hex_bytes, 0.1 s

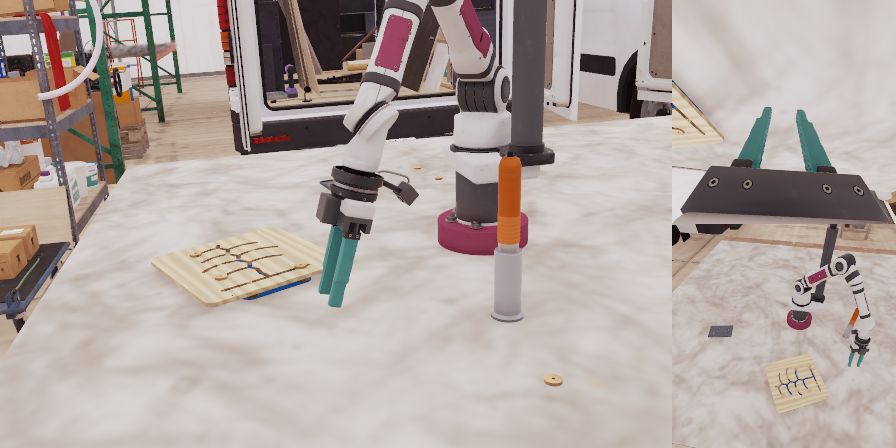R -31 371 843, -28 96 -8, 30 1 -95, 36. Camera 443, -2 31 95, 100 6 0

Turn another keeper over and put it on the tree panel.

8A08E87DD7F37FA7D48D9
